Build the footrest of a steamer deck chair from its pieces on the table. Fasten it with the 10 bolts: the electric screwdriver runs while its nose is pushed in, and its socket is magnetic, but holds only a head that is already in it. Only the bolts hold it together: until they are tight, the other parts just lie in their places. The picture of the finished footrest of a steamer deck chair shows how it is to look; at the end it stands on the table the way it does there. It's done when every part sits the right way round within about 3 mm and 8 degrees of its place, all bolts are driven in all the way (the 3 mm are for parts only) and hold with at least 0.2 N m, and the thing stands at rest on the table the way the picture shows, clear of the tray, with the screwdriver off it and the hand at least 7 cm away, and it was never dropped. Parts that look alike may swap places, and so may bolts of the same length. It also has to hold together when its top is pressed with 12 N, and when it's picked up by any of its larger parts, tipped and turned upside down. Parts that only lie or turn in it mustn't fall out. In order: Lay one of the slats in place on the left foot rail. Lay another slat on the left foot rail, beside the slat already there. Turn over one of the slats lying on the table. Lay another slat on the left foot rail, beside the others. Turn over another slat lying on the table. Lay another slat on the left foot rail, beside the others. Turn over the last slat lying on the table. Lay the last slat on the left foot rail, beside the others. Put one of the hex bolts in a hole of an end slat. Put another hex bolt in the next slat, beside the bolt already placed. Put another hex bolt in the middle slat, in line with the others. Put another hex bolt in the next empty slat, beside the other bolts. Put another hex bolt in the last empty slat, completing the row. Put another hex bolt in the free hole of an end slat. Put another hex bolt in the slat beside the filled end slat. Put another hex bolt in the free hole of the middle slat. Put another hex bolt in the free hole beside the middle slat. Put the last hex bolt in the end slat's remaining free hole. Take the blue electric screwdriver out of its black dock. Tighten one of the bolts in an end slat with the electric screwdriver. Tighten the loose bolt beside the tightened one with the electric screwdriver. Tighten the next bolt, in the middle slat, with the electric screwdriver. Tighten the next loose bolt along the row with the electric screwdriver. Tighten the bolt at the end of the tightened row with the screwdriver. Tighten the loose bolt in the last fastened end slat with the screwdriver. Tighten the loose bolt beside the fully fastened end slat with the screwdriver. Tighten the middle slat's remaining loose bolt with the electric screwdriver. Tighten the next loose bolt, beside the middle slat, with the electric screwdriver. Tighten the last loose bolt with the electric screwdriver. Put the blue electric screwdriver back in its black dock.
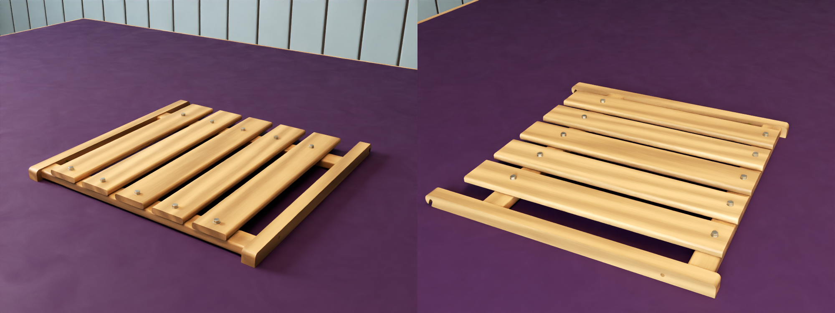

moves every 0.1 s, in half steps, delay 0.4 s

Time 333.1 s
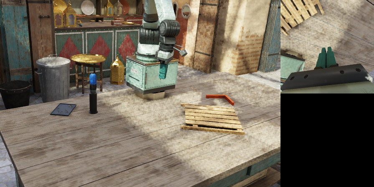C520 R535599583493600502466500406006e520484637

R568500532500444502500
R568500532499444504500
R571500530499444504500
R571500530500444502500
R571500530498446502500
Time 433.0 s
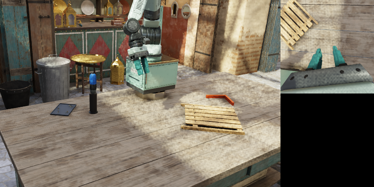C520 R509598593531590471431500427036e518478649

R387498513485522492500
R387500511485524492500
R387500511483524492500
R387498511483522492500
R389496511485522492500
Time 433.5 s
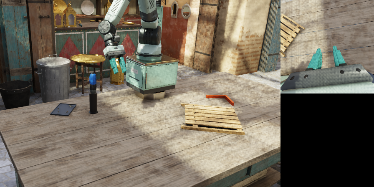C520 R480598594533582452417500444036e504483642

R386496511483524494500
R389496511482522496500
R385498513482522496500
R385498513482524496500
R385498513482524496500
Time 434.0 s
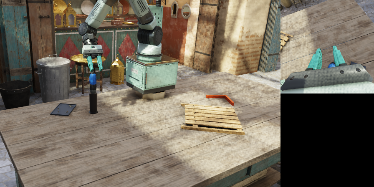C520 R451597597527571435407500462036e486491638

R385502513482524498500
R389516511484522498500
R408540510486518500500
R445574507490512501500
R475600503
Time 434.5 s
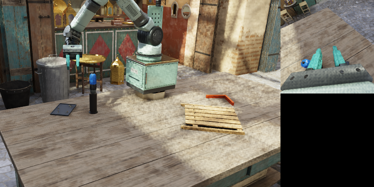C520 R421596600515559421402500482036e468502640

R494612501
R500614500
R500610502500502500500e465586489
R502606500
R502598500
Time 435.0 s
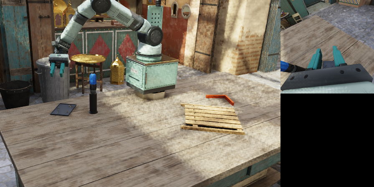C520 R402610603505550414400500495036e451519642

R500584500
R500564500
R500544500
R500530500
R500520500
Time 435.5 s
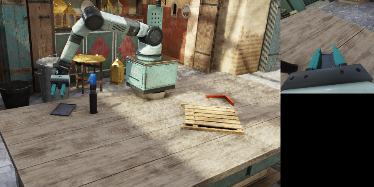C520 R402639603505550414400500495036e442541640

R500510500
R500506502
hold
hold
hold
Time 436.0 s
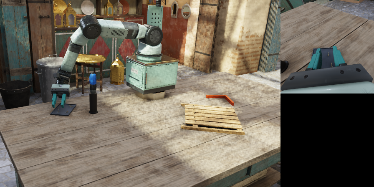C520 R402650602504550414400500495036e440551641

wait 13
R500500500500500500475
R500502498
R499506496
R499508496
R501508496
R501510496
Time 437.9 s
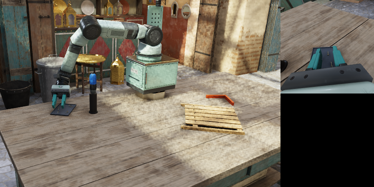C520 R402651603504550414400500495036e440552641

R501510494
R501510496
R503508496
R503508496
R501508496
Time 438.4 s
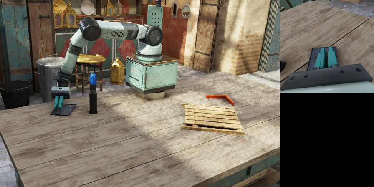C520 R401653602504550414400500495011e439553641

R500506498
R500504500
R500504500
R500500500
hold
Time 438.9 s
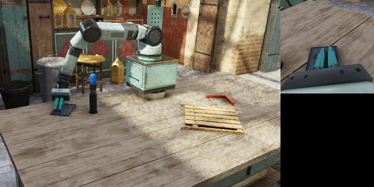C520 R402655601504550414400500495011e439555640

hold
hold
hold
hold
hold
R500500500500500500489
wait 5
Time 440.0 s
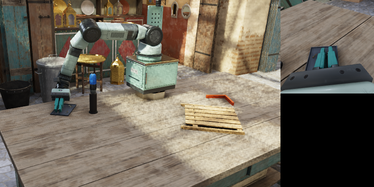C520 R402655601504550414400500495011e439556640

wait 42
R502498500
R502484498500498500500
R507470495502494500500
R524464485506482501500
R544470476510468501500
R561482468514456504500
R570492463518450504500
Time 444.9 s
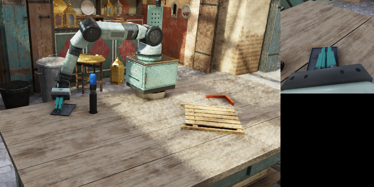C520 R402653600505550414400500494006e440554640

R572500461517448506500
R572500461517446508500
R572500461517444510500
R570500461515446510500e553500441
R570500463513446512500
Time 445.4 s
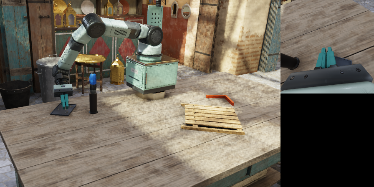C520 R416648593531560426408500461006e446548632

R567502465512446514500
R563500464512446516500
R563500464510446515500
R566500463508446517500
R563500464506448517500
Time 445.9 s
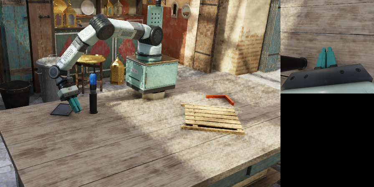C520 R434648583554573457437500422006e458547617

R561500464504448519500
R562500460502446518500
R560498460500446518500e578500464
R560498460500446518500
R558498461498446518500
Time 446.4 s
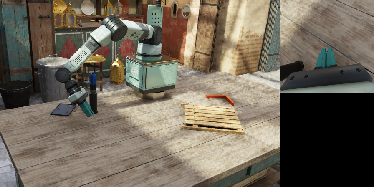C520 R451648574554583490481500402006e474546605

R556498459496448518500
R558498458494446517500
R558498458492446517500
R556498457490448515500
R559498454488446514500
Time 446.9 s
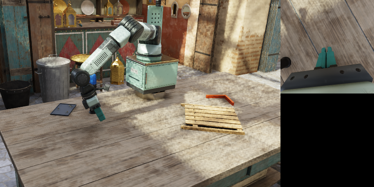C520 R466648563539591512530500405006e494545596

R559498452486446514500
R559498452484446512500
R559498452485446510500e561494500
R563498454485448510500
R572498457483446508500
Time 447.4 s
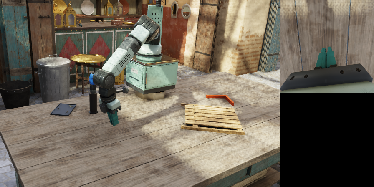C520 R482647551517597518572500430006e512543593

R584496465483446506500
R596496477483450504500
R606498490486454502500
R610498505490460501500
R611496517492466499500
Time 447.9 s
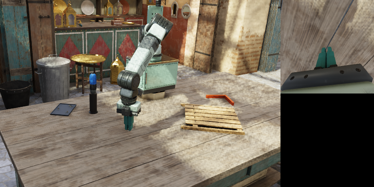C520 R499647539502600508596500473006e527541593

R612496525494472499500e563470529
R609496529496478499500
R607498533496480499500
R608498535496480497500
R610498535496480497500
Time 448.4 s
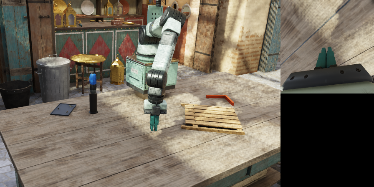C520 R527646540500600497599500510006e542533598

R611498533496480499500
R611500533496480499500e562494537
R611500533498478498500
R609500533498480498500
R611500533496480497500
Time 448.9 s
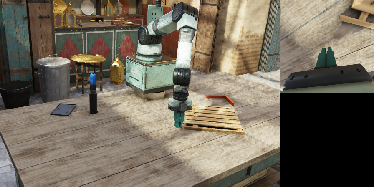C520 R556645548502600494596500529006e557527606

R608498535496480497500
R608496535496480497500
R606496535496480497500
R606498535496480497500
R611498533496478497500e549520541
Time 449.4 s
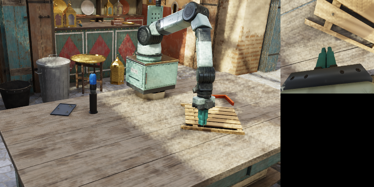C520 R585645557505600491589500546006e572526615

R607498531496480497500
R603500530498480498500
R587502526498484498500
R568506521498488498500
R552508517498490498500
